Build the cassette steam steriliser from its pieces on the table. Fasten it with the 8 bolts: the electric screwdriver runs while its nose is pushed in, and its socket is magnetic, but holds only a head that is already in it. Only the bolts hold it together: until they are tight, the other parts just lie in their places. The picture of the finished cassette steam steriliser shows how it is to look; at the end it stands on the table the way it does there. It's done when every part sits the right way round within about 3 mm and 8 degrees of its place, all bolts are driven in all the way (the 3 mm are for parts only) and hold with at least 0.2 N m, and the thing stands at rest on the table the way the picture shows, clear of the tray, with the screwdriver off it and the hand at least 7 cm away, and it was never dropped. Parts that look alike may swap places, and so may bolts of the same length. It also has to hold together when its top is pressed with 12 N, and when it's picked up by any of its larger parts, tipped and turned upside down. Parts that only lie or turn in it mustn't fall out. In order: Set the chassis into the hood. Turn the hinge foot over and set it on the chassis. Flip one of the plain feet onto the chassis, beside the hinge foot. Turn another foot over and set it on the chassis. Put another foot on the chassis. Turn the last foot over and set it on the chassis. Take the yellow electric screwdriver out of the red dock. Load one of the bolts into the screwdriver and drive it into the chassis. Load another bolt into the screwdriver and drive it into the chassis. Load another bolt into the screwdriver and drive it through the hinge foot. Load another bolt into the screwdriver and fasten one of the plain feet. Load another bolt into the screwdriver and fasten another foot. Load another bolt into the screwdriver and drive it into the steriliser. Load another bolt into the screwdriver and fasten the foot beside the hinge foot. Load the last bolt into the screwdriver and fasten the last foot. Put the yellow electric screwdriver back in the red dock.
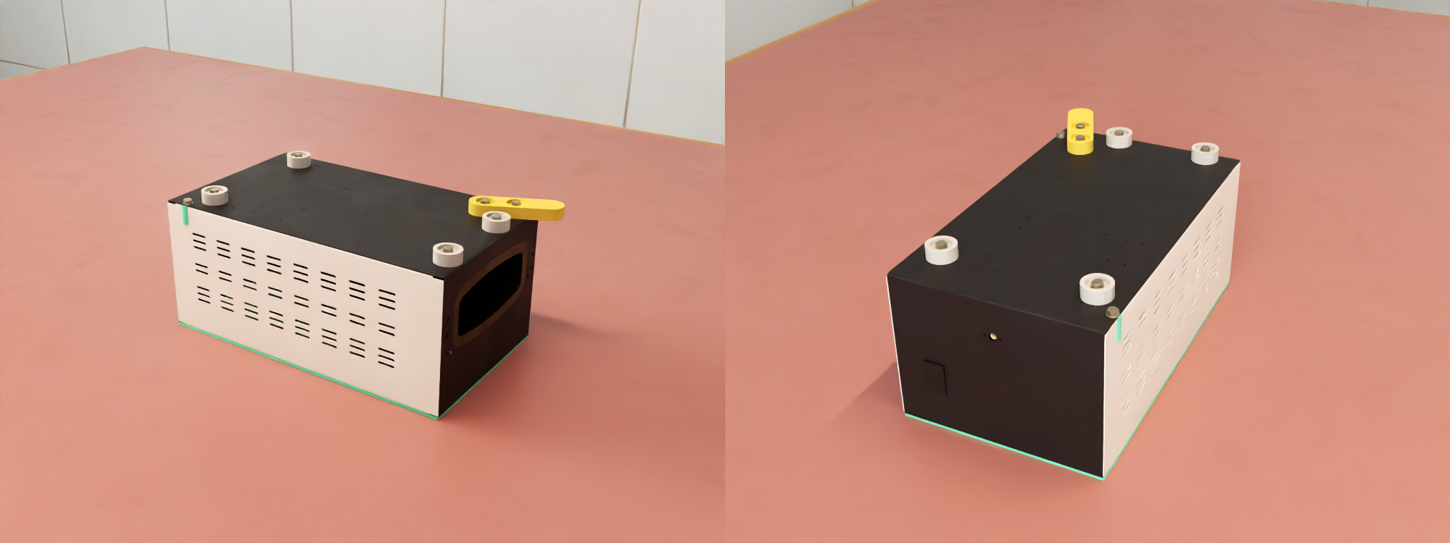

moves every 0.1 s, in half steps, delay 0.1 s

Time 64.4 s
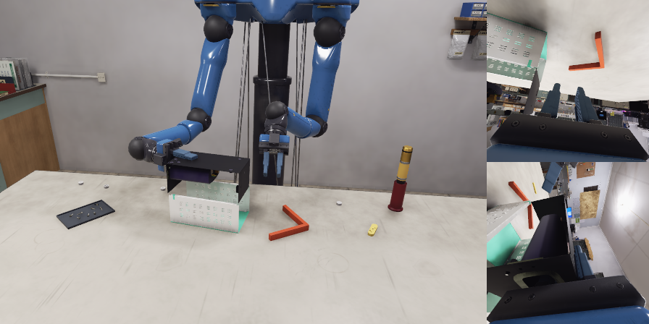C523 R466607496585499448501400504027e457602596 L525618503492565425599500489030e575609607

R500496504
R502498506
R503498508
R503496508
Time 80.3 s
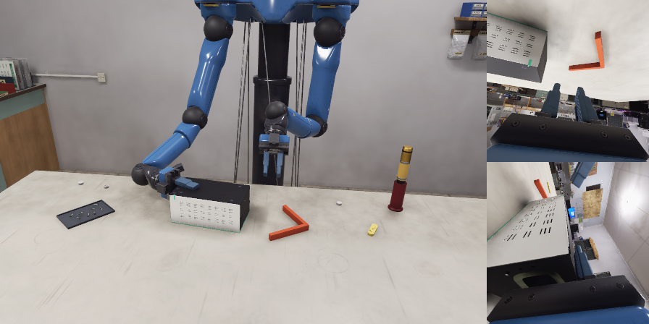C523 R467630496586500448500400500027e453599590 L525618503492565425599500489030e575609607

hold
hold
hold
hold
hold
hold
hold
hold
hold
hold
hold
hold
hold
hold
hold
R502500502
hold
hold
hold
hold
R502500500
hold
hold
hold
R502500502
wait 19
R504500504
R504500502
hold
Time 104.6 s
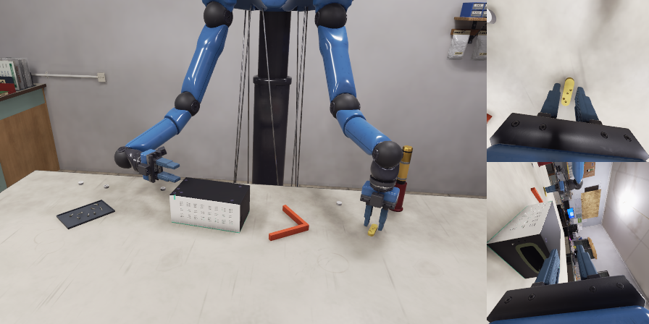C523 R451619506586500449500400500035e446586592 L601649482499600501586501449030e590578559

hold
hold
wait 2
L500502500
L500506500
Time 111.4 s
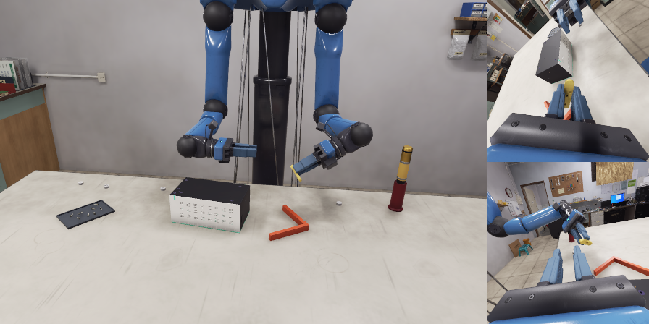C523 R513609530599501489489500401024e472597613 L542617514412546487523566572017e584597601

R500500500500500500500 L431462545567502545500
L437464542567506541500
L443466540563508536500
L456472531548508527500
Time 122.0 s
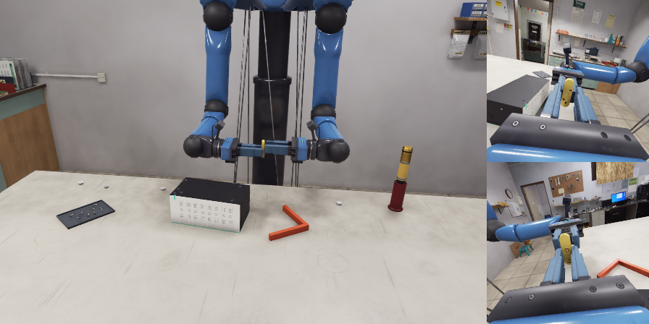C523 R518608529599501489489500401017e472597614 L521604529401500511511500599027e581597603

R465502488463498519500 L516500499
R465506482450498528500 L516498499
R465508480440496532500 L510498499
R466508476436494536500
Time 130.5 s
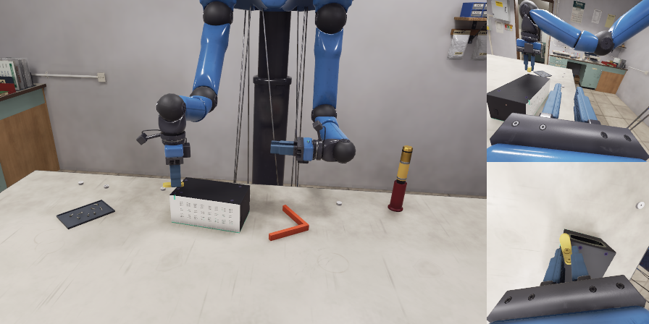C523 R453621490500600499479501598017e465575567 L525604529401500511511500599027e582597602

R502516502498502500500
R502514502
R502510500
hold
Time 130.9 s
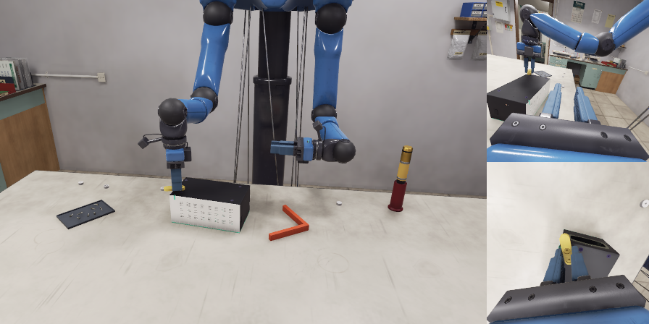C523 R454624490499600499480501598017e466576569 L525604529401500511511500599027e582597602

hold
R500500502
R500500502
hold
R500500500
R500504500
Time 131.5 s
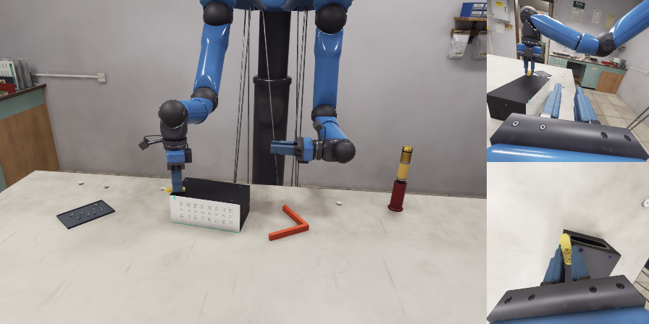C523 R454625490499600498480501598017e466576569 L525604529401500511511500599027e582597602

R500508500
R498506502
R498504502
hold
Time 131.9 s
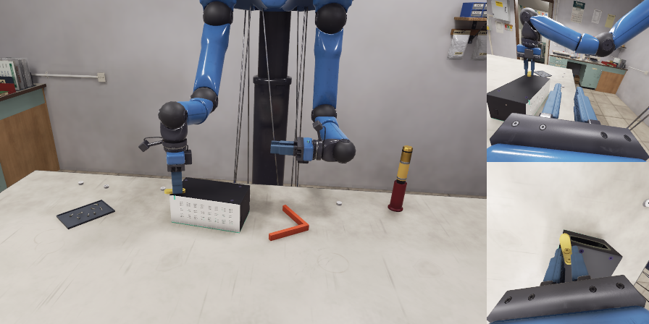C523 R454626490499600499480501598017e466577569 L525604529401500511511500599027e582597602

R500504500
R500506502
R500500500
hold
hold
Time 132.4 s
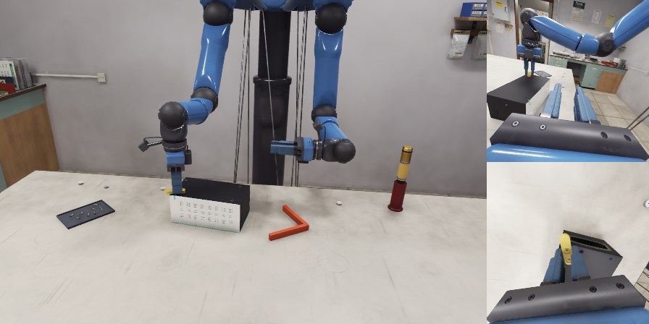C523 R454626490499600498480501598017e466577569 L525604529401500511511500599027e582597602

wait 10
R500498502500500500515
R500498502500500500509
hold
hold
R500500500
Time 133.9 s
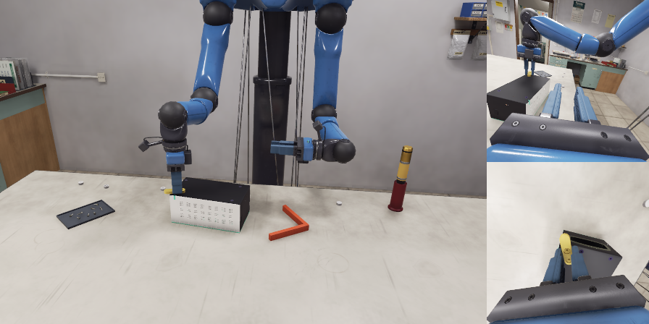C523 R454626490499600498480501598024e466577569 L525604529401500511511500599027e582597602

hold
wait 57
L502500500498500500507
R500496502 L506504500492500495500
R500490502 L512508497485498489500
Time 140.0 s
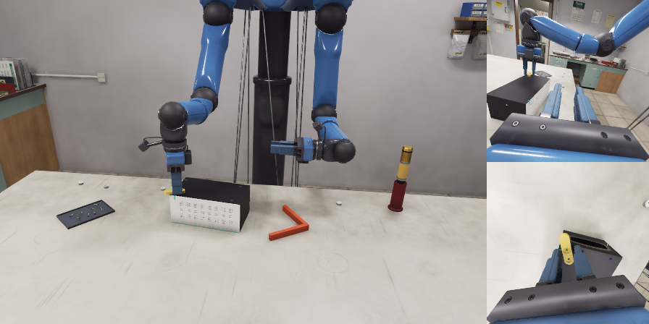C523 R454626490499600499480501598026e466577569 L525604529401500511511501599027e582597602

R500488500 L522516493473498482500
R500488500 L529526490460498475500
R500490500 L537530487452498467500
R500490500 L543532485449502461500
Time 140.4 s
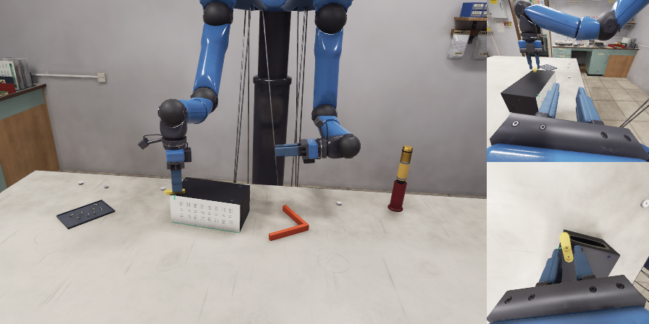C523 R453624490499600499480501598026e466576569 L530608527401515507510520597034e583597603

L547534483449506459500
L549536483449508459500
R500500500 L551538484453512457500
L551538484457516455500
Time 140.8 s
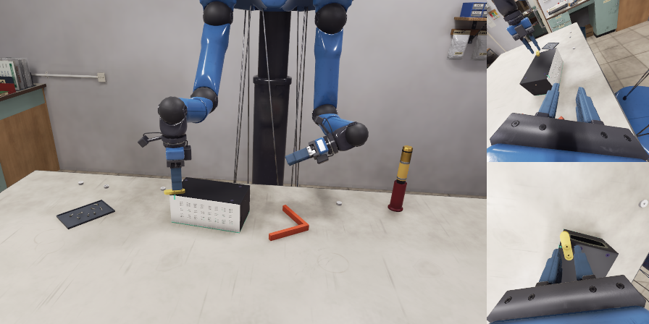C523 R453623490499600499480501598026e465576569 L540616523411545498525551582034e583597604

L553536484459522453500
L555534484463526450500
L557536484466528450500
L559536484471532452500
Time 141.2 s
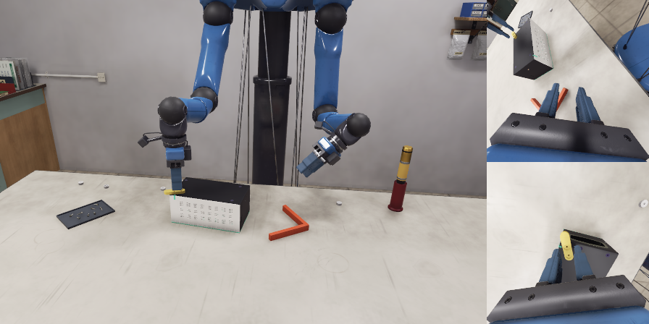C523 R453623490499600499480501598026e465576568 L552624520431572492556560557034e583597603

L561536484477536451500
L563534484482538449500
L563534486490540449500
L563532486497542450500
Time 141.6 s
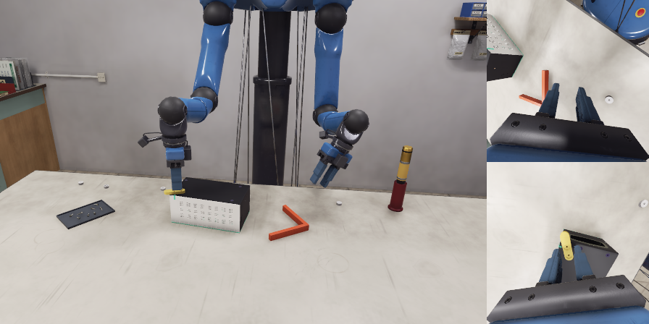C523 R453623490499600499480501598026e465576568 L566632516460591492587541527034e583596599

L557528490501540456500
L552524492503536462500
L538518495504526472500
L524510496503516482500
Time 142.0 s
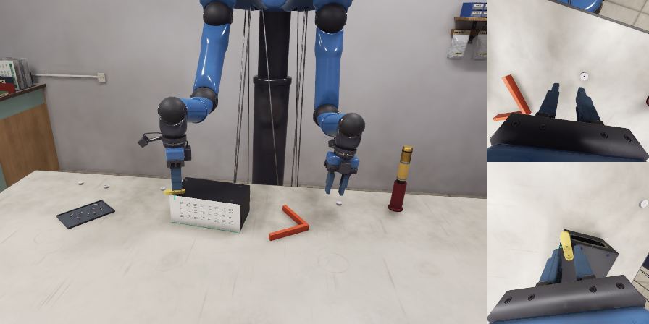C523 R453623490499600499480501598026e465576568 L579639514491600499600509498034e582595594

L512506499501508490500
hold
hold
hold
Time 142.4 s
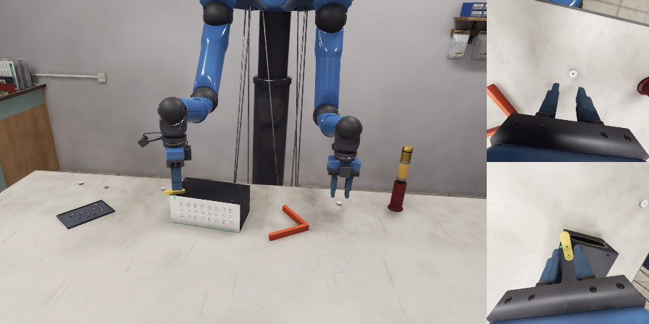C523 R453623490499600499480501598026e465576568 L582640513500600501599500490034e582595592

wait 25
L500500502500500500496
L502504506
L505512512
L507520518500500500506
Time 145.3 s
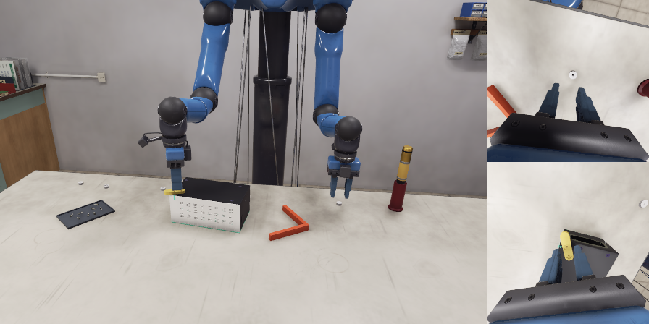C523 R453623490499600499480501598026e465576568 L582641514500600501600500490033e582595593

L509526521
L509530519
L507528516
L503520510
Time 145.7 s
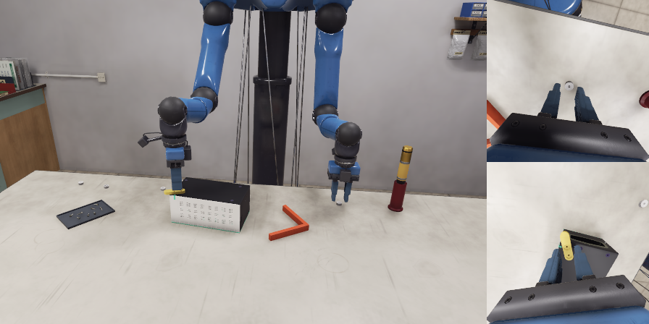C523 R453623490499600499480501598026e465576568 L584647518500600501600500490030e582596598

L500512504
hold
L500500500
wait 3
L500500500
L500506500
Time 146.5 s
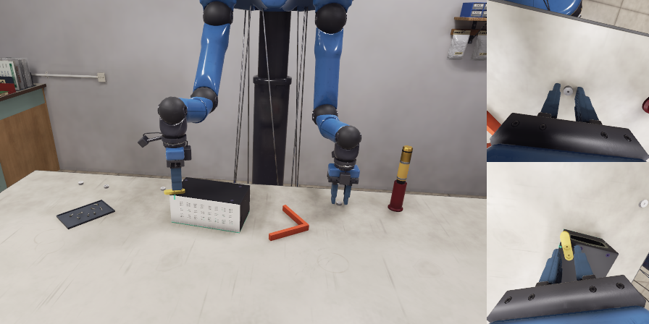C523 R453623490499600499480501598026e465576568 L584650519500600501600500490030e582596599

L502508502
L502506502
L500504502
L500504500
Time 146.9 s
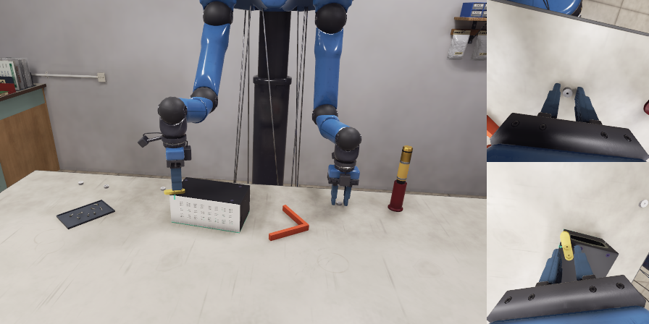C523 R453623490499600499480501598026e465576568 L585651519500600501600500490030e582596599

L500504500
hold
L500504500
hold
L500500500
hold
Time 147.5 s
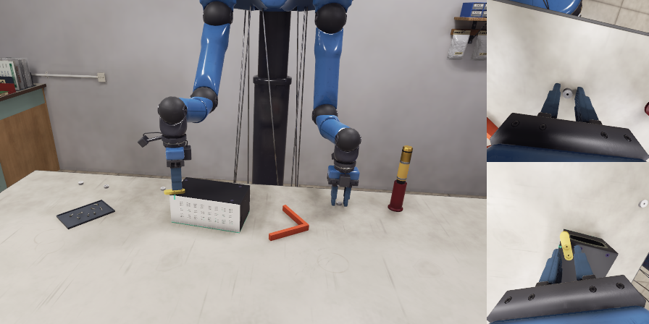C523 R453623490499600498480501598026e465576568 L585652519500600500600500490030e582596599

hold
hold
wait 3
L500498500
L500492500
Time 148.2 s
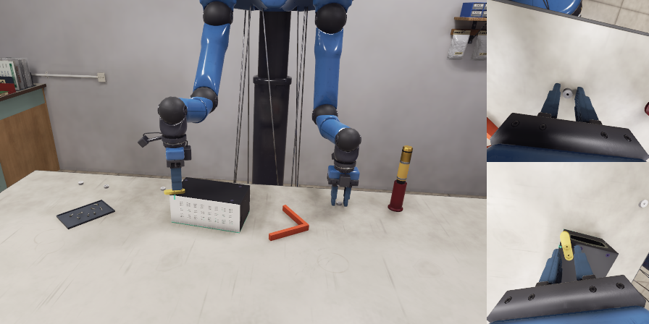C523 R453623490499600499480501598026e465576568 L585652520500600501600500490030e582596599

L500490500
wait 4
L500500500500500500495
hold
hold
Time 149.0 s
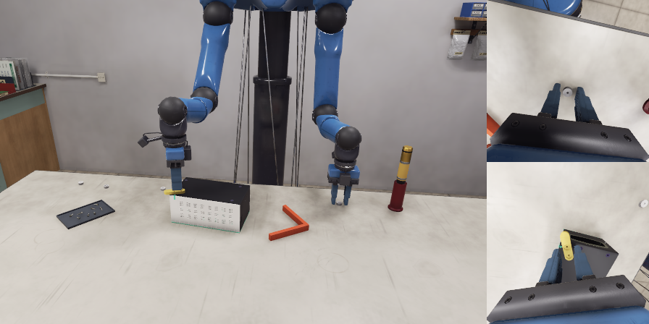C523 R453623490499600499480501598026e465576568 L585650519500600501600500490030e582596599

hold
L500498500500500500495
hold
L500500500500500500495
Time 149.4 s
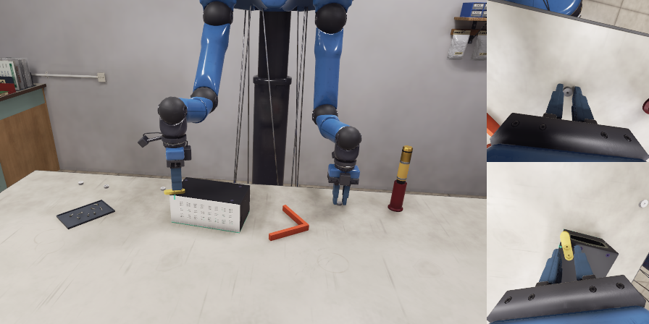C523 R453623490499600499480501598026e465576568 L585650519500600501600500490020e582596599

hold
L500500500500500500495
hold
L500500500500500500495
hold
hold
L500500500500500500504
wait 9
R502498502498502498497 L500498500
R510492505493508492500 L500490502
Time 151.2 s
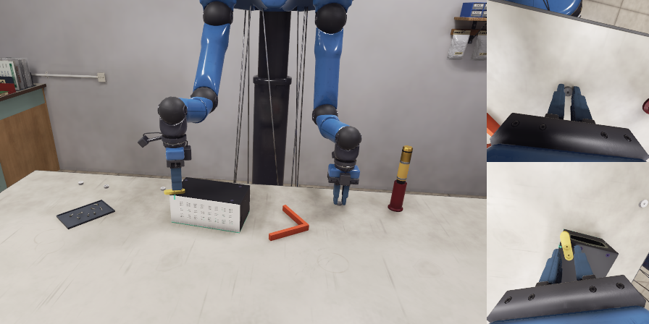C523 R453623490499600499480501598026e465576568 L584650519500600501600500490016e582596599

R523488510487518485507 L496478502500498504500
R540484521482530471500 L484466503499490512500
R556482532483540459500 L466462504498480522500
R569484543490546447500 L442462506496468536500
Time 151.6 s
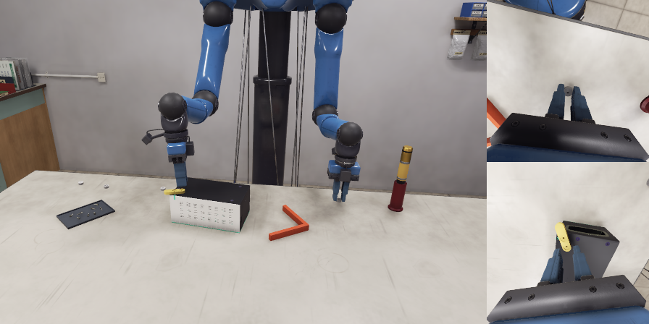C523 R459620492511599488495512599023e465582575 L583646520496600500600504493016e583596599

R580490551500548438500 L424464507499458550500
R582492553512546435500 L412466510508454558500
R580494553522544434500 L408466510516452563500
R578492549530540434500 L410466510524454564500
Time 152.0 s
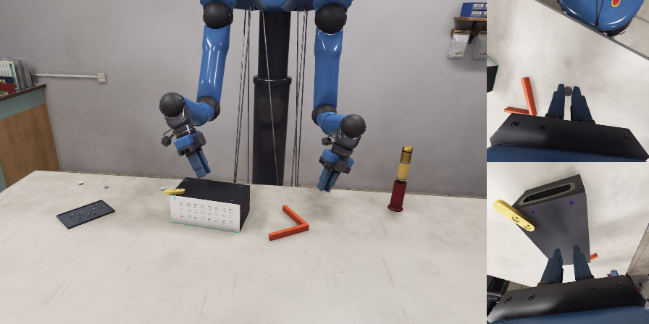C523 R475618503546586477535506593023e466590591 L567638521463593495590537523016e583597603

R573490547538534433500 L413466512534458562500
R572490549544530435500 L415466514542464561500
R570490549550526436500 L419466514548468561500
R565488546554520440500 L423466515554474556500
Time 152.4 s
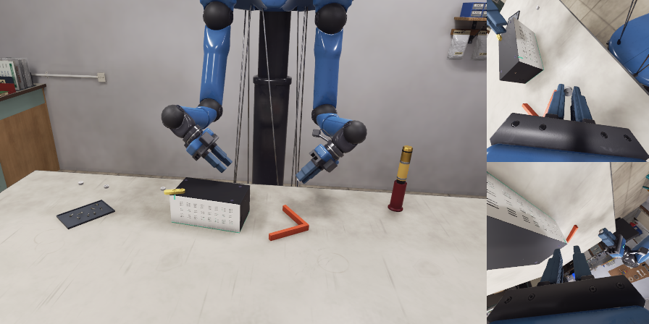C523 R492616514577561480552460576023e468594602 L548630524426568497553560560016e583597605

R561490544556516442500 L425466513558480554500
R557494542558512444500 L429466511564484552500
R551498539560508446500 L435466511565490548500
R540506531557506452500 L441470510563494542500
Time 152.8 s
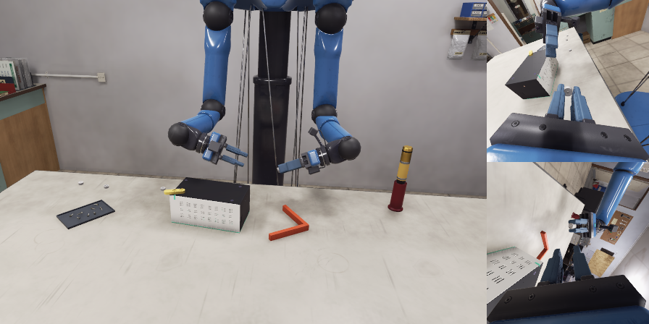C523 R505614524595528487531414541023e470596608 L531622527405532505519540590016e583597603

R528512522552504462500 L451474509554496534500
R515512513538502473500 L464482508540500525500
R509508507523502484500 L480490505525500516500
R504504504510500493500 L492496503
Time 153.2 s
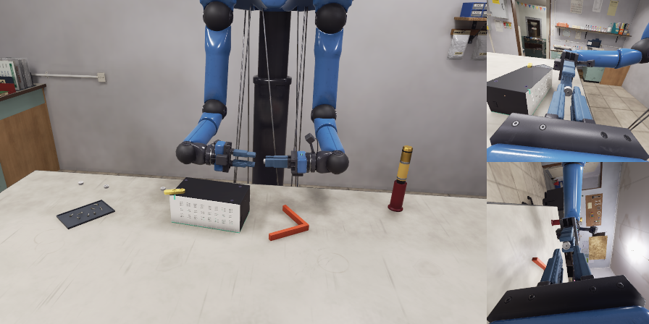C523 R512616529599503490504400504023e471596611 L520617529401503510510505599016e581596601

hold
hold
hold
hold
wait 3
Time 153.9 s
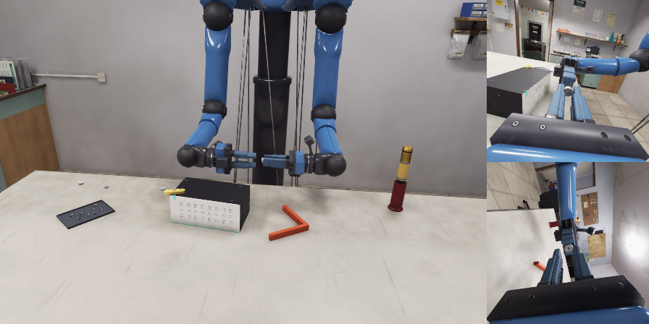C523 R513617529599501490501400500023e471596611 L519616529401499510510501599016e581596601

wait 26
R510498499
R520496499
R524496498
R522498498
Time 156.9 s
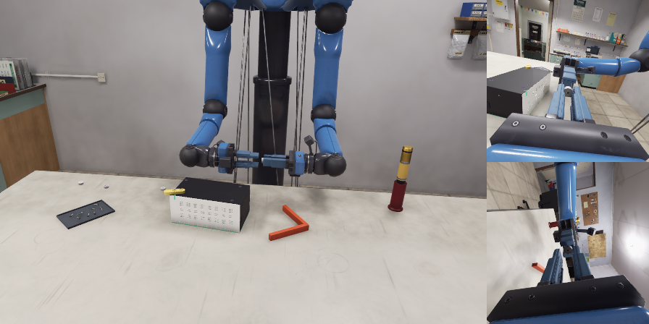C523 R515616529599501490501400500023e471596611 L519616529401499510510501599016e581596601

R512500499
R504500500
hold
hold
hold
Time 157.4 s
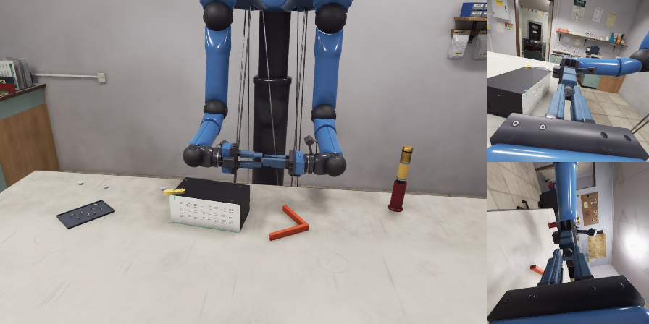C523 R518616529599501490501400500023e472596611 L519616529401499510510501599016e581596601

hold
R504500502
R506498502
hold
R504500500
hold
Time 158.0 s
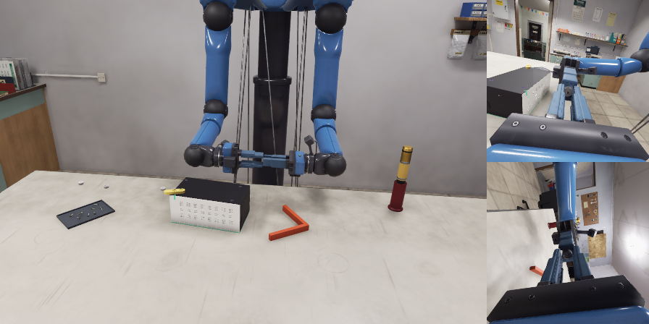C523 R519616529599501490501400500023e472596611 L519616529401499510510501599016e581596601

R500500500
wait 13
R500500500500500500495
hold
hold
hold
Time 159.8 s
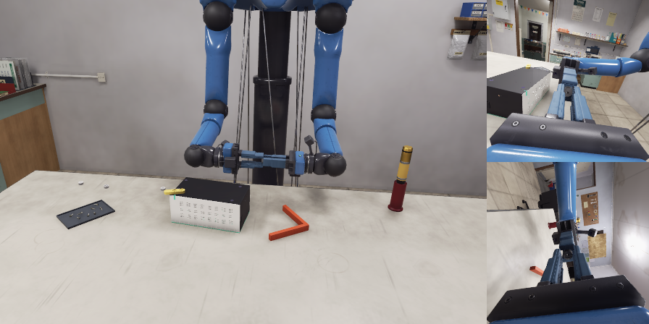C523 R519616529599501490501400500023e472596611 L519616529401499510510501599016e581596601

R500500500500500500495
hold
R500500500500500500495
hold
R500498502500500500504
hold
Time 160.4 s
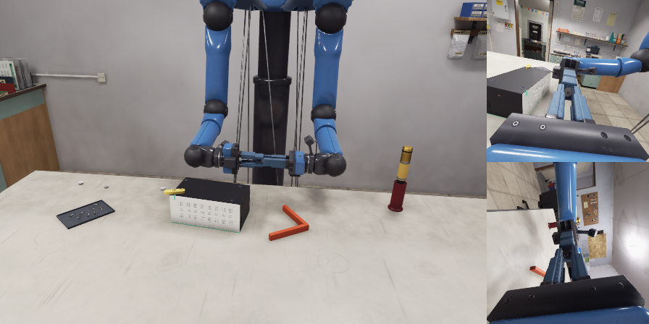C523 R519617529599501490501400500017e472596611 L519616529401500510510501599016e581596601

hold
R500500500
L500500500500500500514
L500500500500500500511
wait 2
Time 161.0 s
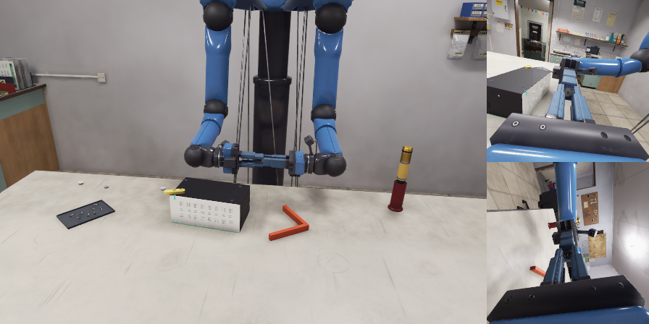C523 R519617529599501490501400500017e472596611 L519616529401499510510501599016e581596601

hold
hold
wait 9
R498500500 L506500500
R494500500 L512500499
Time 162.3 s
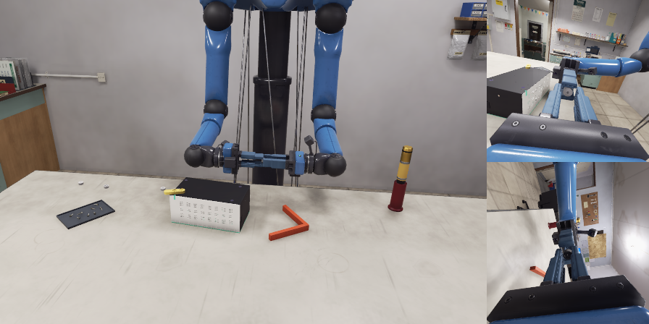C523 R519616529599501490501400500017e472596611 L519616529401499510510501599027e581596601

R494498500 L516500499
R494498500 L516498499
R494500500 L516498499
R498500500 L516498499
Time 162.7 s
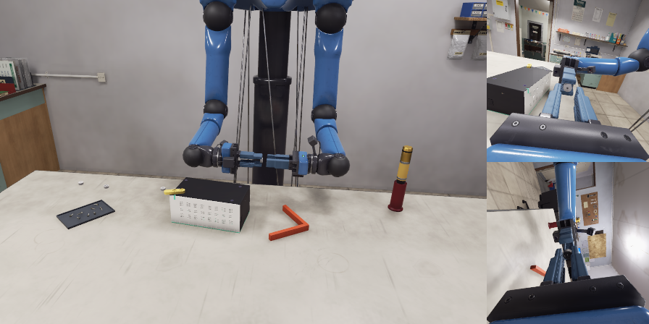C523 R518616529599501490501400500017e472596611 L522616529401499510510501599027e582596601

L510500499
L504500500
hold
hold
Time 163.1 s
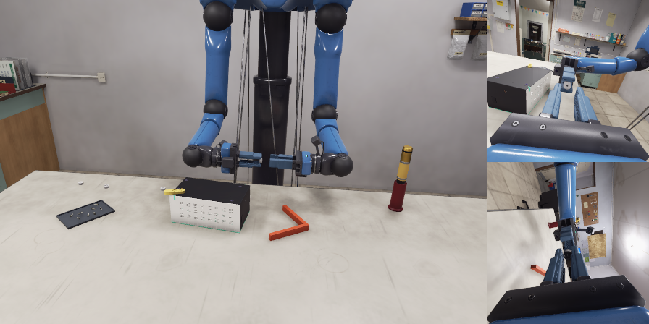C523 R517616529599501490501400500017e472596611 L525616528401499510510501599027e582596600

hold
L500498500
R500490500e500492502 L500490500e500492500
R500474500e500476502 L500474500e500476500
R500460502e500460502 L500460500e500458500
R500454502e500450502 L500454502e500450500
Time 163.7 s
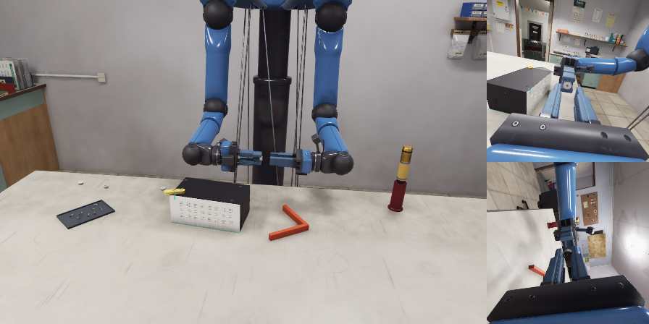C523 R517614529599501490501400500017e472594611 L525613528401499510510501599027e582594600

R500452500e500448500 L500452502e500448500
R500456500e500450500 L500456500e500450500
R500468500e500462500 L500468500e500462498
R500486500 L500486500
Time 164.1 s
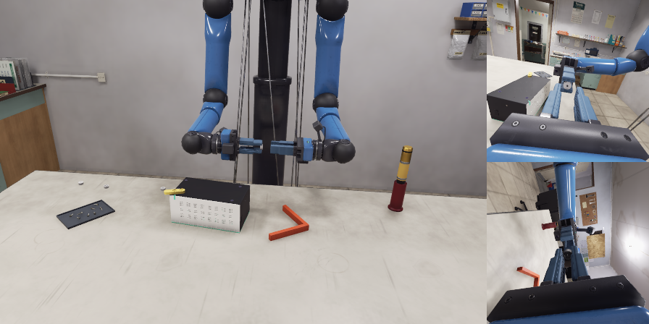C523 R517603529599501490501400500017e472584611 L525603528401499510510501599027e582584600

hold
hold
hold
hold
